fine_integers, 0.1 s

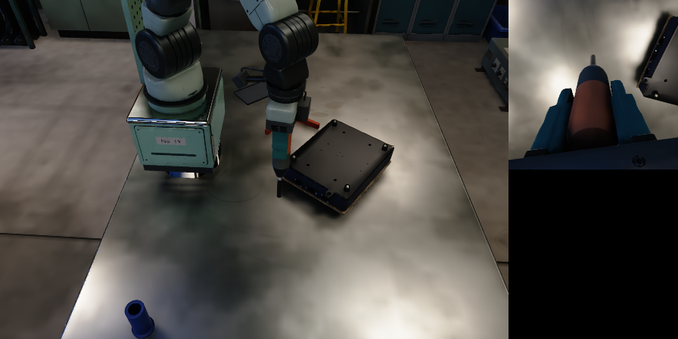R 277 -282 309, 0 0 -100, 17 98 0, 37. Camera 266 -872 831, -5 70 -71, 100 7 -1
27670,-28159,30914,-2758,-31285,-1,3694

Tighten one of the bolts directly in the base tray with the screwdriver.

29136,-23344,30714,-3167,-31246,-2,0
